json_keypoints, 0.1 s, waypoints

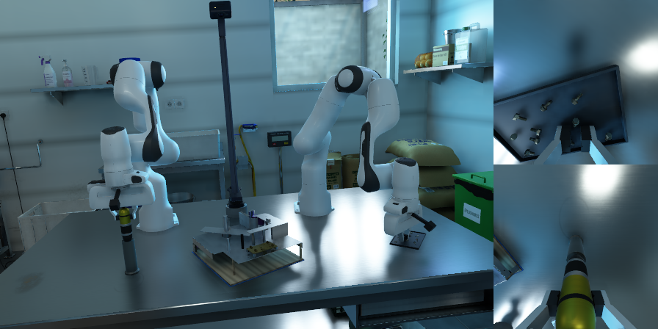R 473 -388 197, 1 0 -100, -1 -100 0, 35. L 456 575 16, 0 0 -100, 53 -85 0, 11. Camera 1630 -83 572, -98 9 -20, 10 99 -6
{"right": {"points": [472.0, -387.9, 317.2, 473.0, -360.6, 197.2, 472.7, -415.1, 197.2]}, "left": {"points": [456.8, 575.4, 136.4, 464.5, 562.4, 16.4, 448.3, 588.4, 16.4]}}

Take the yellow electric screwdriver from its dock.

{"right": {"points": [471.7, -387.7, 317.8, 473.0, -365.0, 197.9, 472.8, -409.6, 197.7]}, "left": {"points": [456.9, 575.3, 136.8, 467.4, 558.2, 16.8, 445.9, 592.8, 16.9]}}
